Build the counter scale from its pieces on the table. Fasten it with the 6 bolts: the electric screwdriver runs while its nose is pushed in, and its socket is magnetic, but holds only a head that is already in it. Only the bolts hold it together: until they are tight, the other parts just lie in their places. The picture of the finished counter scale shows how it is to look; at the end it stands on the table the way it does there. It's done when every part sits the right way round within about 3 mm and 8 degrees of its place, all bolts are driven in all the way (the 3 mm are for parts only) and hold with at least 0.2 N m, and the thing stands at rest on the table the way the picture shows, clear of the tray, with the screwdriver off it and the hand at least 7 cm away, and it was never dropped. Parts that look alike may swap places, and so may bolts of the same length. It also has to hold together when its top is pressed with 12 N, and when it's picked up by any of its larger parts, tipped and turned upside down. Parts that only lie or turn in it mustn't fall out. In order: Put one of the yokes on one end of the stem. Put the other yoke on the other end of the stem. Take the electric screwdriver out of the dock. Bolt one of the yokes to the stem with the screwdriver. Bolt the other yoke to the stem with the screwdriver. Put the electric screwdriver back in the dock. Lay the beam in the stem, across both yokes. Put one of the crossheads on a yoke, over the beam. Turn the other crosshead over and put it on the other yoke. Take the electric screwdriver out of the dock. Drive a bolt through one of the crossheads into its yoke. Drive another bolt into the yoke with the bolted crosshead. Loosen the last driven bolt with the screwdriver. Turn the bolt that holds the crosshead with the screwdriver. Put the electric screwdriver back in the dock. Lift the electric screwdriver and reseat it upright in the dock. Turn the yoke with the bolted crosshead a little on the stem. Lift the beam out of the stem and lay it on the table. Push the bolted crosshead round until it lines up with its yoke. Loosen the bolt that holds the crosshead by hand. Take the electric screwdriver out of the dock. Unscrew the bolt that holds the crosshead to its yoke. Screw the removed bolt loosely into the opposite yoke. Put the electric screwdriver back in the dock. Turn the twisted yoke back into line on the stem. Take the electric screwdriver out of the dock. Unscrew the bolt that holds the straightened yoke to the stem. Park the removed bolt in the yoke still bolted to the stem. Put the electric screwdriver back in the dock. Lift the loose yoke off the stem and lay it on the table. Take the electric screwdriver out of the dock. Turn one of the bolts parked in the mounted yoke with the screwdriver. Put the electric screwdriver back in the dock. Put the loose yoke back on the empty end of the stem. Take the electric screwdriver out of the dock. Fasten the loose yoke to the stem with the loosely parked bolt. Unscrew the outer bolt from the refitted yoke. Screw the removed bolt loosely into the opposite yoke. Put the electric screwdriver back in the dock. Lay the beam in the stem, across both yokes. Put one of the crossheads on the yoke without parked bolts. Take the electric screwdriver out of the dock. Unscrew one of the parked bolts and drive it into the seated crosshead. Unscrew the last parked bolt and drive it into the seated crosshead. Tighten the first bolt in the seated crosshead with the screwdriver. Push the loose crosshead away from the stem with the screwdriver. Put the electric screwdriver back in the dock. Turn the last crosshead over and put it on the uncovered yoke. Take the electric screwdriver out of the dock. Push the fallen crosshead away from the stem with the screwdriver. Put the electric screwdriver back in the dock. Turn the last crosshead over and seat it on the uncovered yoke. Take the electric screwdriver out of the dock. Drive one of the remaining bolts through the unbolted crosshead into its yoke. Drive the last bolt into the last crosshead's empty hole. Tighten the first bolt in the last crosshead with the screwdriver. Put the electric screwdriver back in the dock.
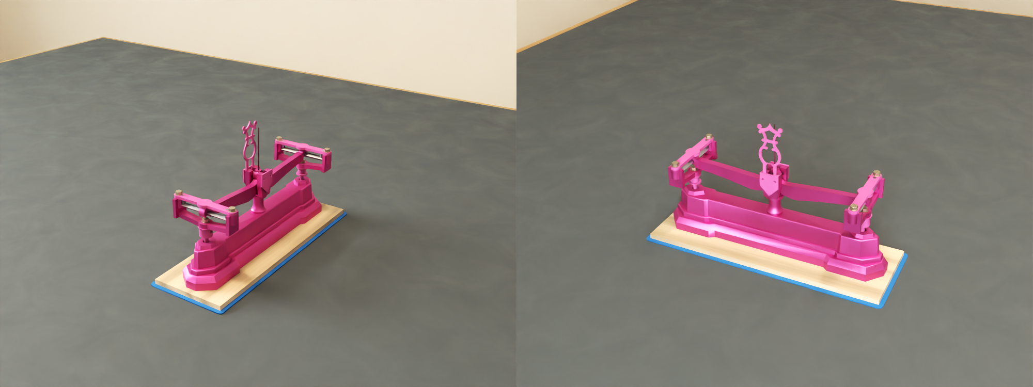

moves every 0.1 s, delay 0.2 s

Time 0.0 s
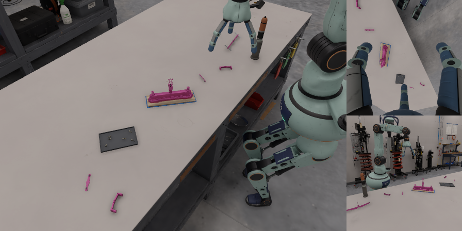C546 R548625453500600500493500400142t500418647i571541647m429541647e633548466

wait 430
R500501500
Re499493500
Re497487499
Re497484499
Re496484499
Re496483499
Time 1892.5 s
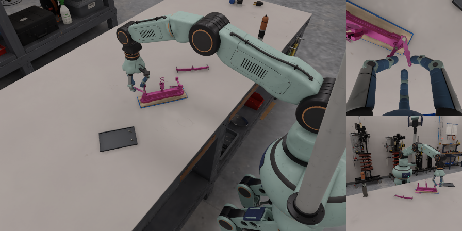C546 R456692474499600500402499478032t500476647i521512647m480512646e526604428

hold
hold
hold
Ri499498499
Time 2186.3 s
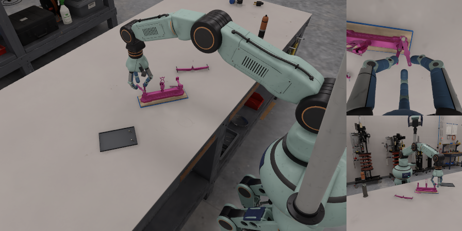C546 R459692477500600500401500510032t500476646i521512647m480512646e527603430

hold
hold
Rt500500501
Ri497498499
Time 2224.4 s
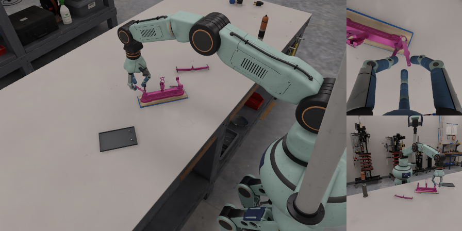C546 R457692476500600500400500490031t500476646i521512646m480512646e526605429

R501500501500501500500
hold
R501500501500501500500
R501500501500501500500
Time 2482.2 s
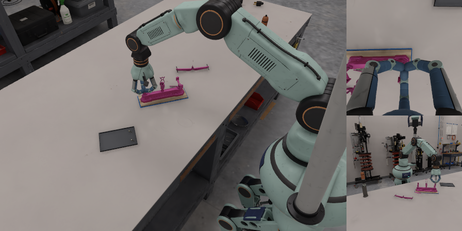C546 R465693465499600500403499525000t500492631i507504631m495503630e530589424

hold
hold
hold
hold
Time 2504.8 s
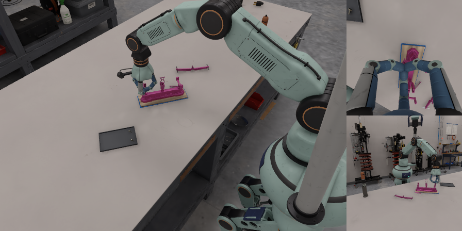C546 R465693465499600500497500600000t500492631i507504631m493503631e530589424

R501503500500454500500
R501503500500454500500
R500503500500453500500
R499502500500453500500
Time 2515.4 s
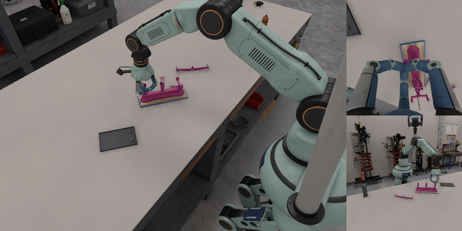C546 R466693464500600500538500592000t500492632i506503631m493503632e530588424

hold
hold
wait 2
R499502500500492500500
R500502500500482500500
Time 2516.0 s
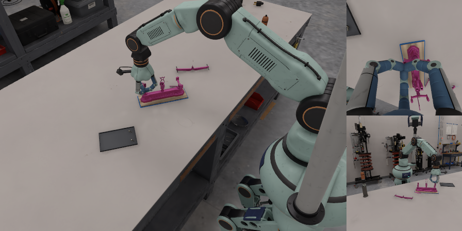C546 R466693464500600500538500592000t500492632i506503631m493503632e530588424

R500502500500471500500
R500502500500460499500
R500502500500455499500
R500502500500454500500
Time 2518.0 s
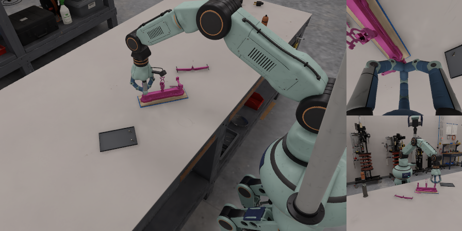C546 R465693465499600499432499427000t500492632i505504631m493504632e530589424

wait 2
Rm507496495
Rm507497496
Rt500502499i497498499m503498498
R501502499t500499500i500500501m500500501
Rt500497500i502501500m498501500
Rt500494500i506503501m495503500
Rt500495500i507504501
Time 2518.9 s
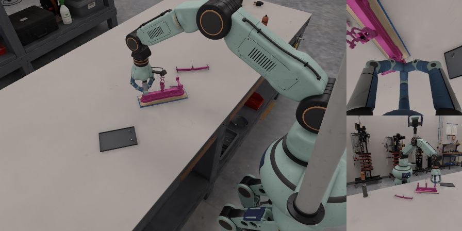C546 R465693465499600499432499426001t500491632i506504631m492504633e530589424

Ri507504502m497503500
hold
Rt500499500i502501501m499501501
hold
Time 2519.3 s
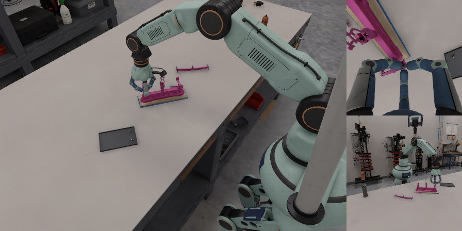C546 R465694465499600499432499426013t500486632i513508632m488507632e530589424

R500499500
R500498500
R500497500
R500497500
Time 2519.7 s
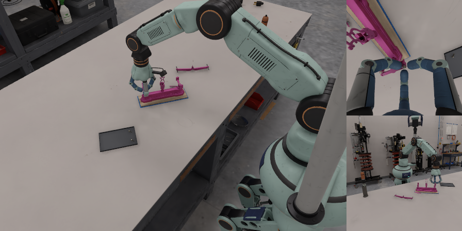C546 R465693465499600499432499427014t500485632i513508632m487507633e530588424

R500498500
hold
hold
hold
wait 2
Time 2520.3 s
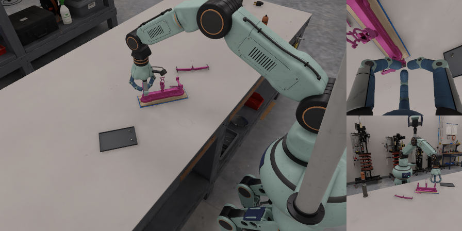C546 R465692465499600499432499427014t500485632i513508632m487507633e531588424

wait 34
R500500500500501500500
R500500500500510500500
R500499500500520500500
R500499500500532500500
R500500500500542500500
R500500500500546500500
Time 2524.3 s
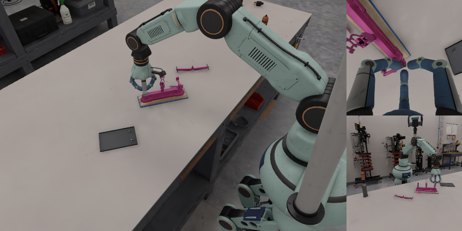C546 R465692465499600500418499443014t500485632i513508632m487507633e531588424

R500500500500547500500
R500500500499546500500
R500500500499547500500
R500500500500546500500
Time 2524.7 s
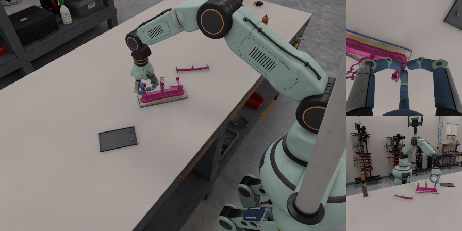C546 R465692465500600500400500500014t500485632i513508632m487507633e531588424

R500500500500546500500
R500500500500546500500
R500500500500547500500
R500500500500546500500
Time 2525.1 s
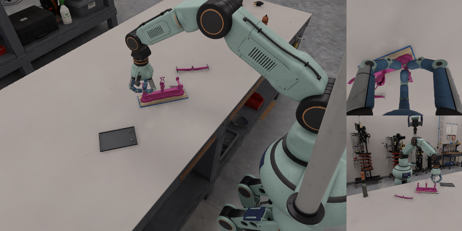C546 R465692465500600500431500572014t500485632i513508632m487507633e530588424

R500500500500546500500
R500500500500547500500
R500500500500546501500
R500500500500546501500
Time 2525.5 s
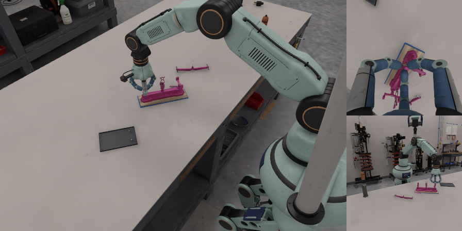C546 R465692465500600500495500600014t500485632i513508632m487507633e530588424

R500500500500547500500
R500500500500547500500
R500500500500546500500
R500500500500546500500
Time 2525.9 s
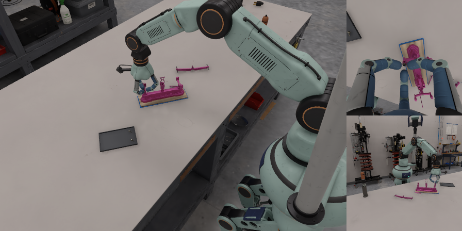C546 R465692465500600500562500579014t500485632i513508632m487507633e530588424

R500500500500545500500
R500500500500537500500
R500500500500526500500
R500500500500514500500
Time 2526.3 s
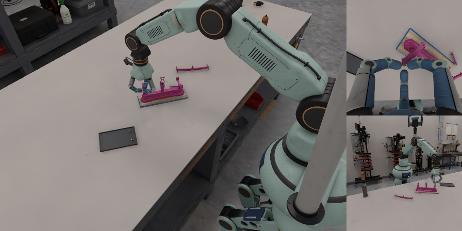C546 R465692465500600500597499522014t500485632i513508632m487507633e530588424

hold
hold
hold
hold
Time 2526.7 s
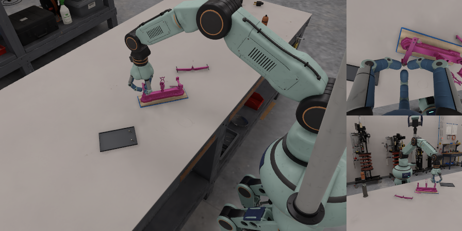C546 R465692465501600500600499505014t500485632i513508632m487507633e530588424

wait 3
R501501500
R501502500
R500502500
R500502500
hold
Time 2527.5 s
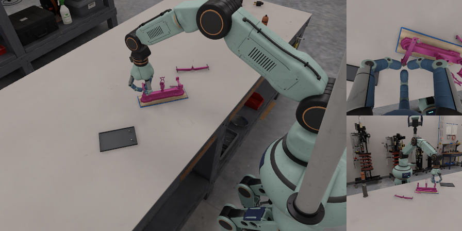C546 R466693465501600500600499505014t500485632i513508632m487507633e530588424

hold
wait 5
Rt500502500i497498500m502499500
Rt500502499i497498498m503498498
Rt500504498i495497496m506497496
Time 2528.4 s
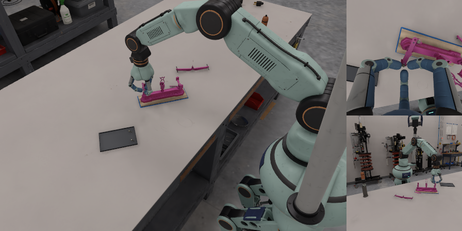C546 R466693465501600500600499505013t500485632i513508633m487507633e530588424

Rt500505497i494496495m507496495
Rt500503499i497498498m504498498
Rt500502499i497498499m503498499
Rt500502500i497499500m503498499
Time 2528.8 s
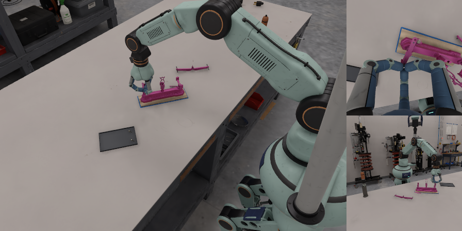C546 R466693465501600500600499505001t500490630i507504629m494503629e530588424

hold
Ri498499500m502499499
Rt500503499i497499499m504498498
R499501500i496498498
Rt500503499
Rt500503499i496498498m505498498
hold
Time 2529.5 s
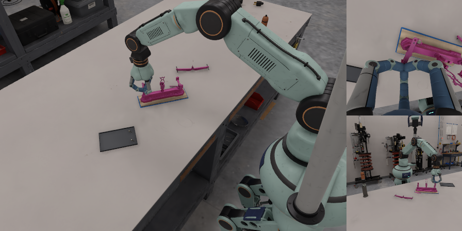C546 R465693465501600500600499505000t500492631i507503630m494503631e530589424

Rm505497497
Rt500504498i495498497
hold
hold
R500501500
R500502500i495497497
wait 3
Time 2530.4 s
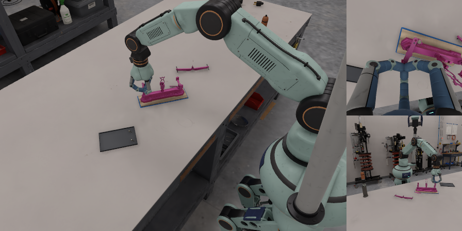C546 R465693465500600500600500505000t500493631i506503630m494503631e530589424

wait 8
R500502500500492500500
R500502500500482500500
R500502500500469500500
R500502500500458500500
R500502500500454500500
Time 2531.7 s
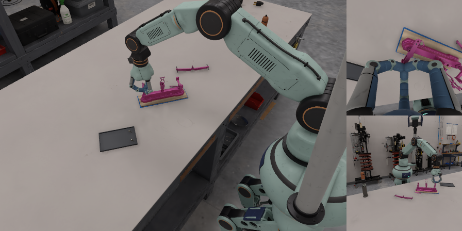C546 R465693465500600500597500524000t500493631i506503630m494503631e530589424

R500503500500452500500
R500503500500452500500
R501503500500452499500
R501503500500452499500m505497497
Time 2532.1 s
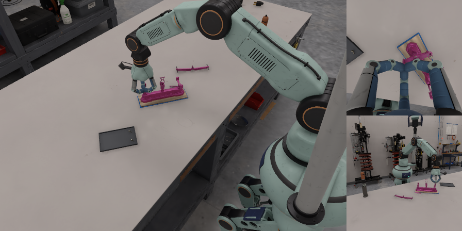C546 R465693465500600500566500575000t500493631i506503630m494503631e530588424

R500503500500452500500
R500503500500452500500
R500503500500453500500
R500503500500452500500
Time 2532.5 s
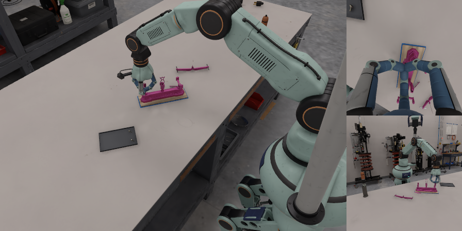C546 R465693465499600500491500600000t500493631i506503630m494503631e530588424

R501503500500452499500
R501503500500452499500
R500503500500452500500
R500502500500452500500
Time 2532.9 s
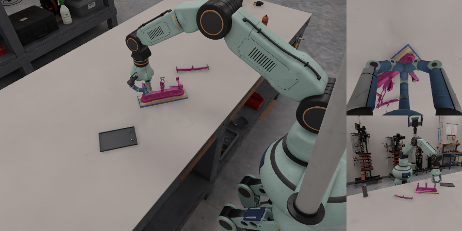C546 R465693465500600500428500569000t500493631i506503630m494503631e530588424

R500502500500452500500
R500502500500452500500
R500502500500453500500
R499502500501453500500
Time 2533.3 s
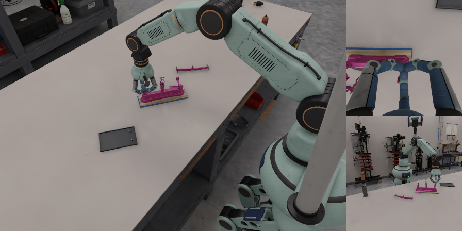C546 R466693465499600499400499503000t500492631i506503630m494503631e530588424

R499502500501452500500
R500502500500452500500
R500502500500452499500
R500502500500452499500
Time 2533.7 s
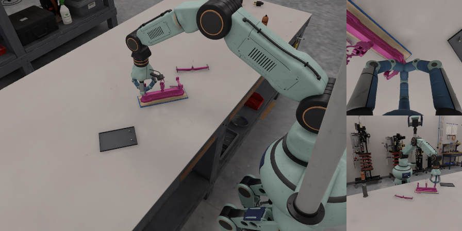C546 R465693465499600500417499444000t500492631i506503630m494503631e530588424

R500502500500452500500
R500502500500452500500
R500502500500453500500
R500502499500460500500
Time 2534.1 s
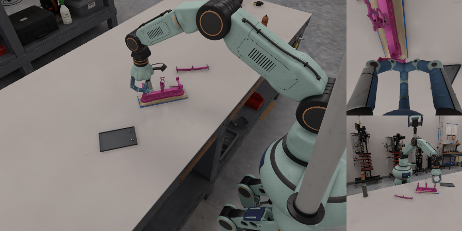C546 R465693465500600499484499401000t500492631i506503630m494503631e530589424

R500502499500470500500
R500502499500483500500
hold
hold
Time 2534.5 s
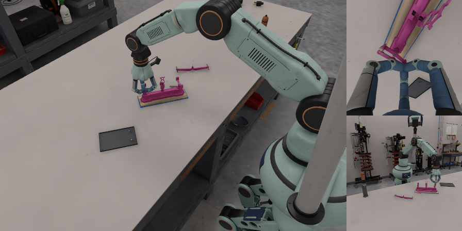C546 R465693465500600499536499407000t500492631i506503630m494503631e530589424

hold
hold
hold
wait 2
R500502500t500502498i497499498m504498497
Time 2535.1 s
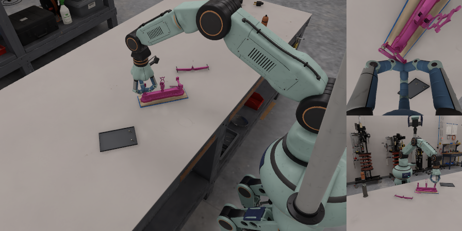C546 R465693465500600499538499408000t500492631i506503630m494503631e530589424

Rt500498500i501501500m499501500
Rt500494501i506504502m494504502
Rt500494502i506504503m493504503
R500501500m493504503
Rm494504503
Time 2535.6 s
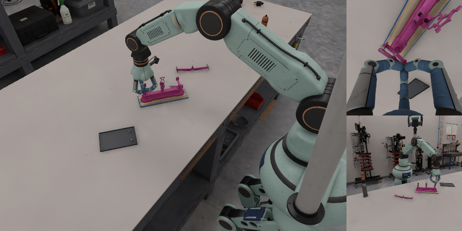C546 R465693465500600499538499408007t500487632i510506631m492505630e530589424

Rm498501501
R500499499t500498501
R500498499
R499497500
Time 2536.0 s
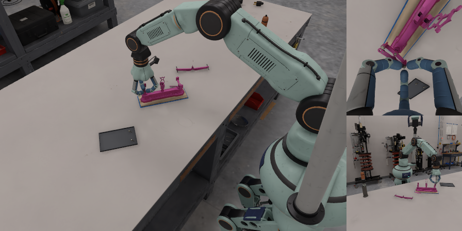C546 R465693465500600499538499408013t500486633i512507633m486508633e530589424

hold
R500498500
R500498500
hold
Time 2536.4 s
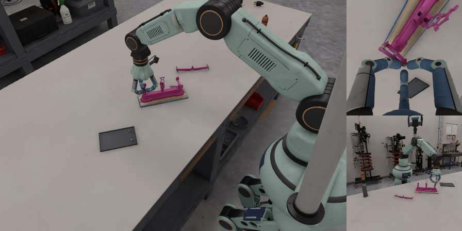C546 R465693465500600499538499408014t500485633i512507633m487508633e530589424

hold
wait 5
R500500500500505500500
R500500500500515500500
R500500500500527500500
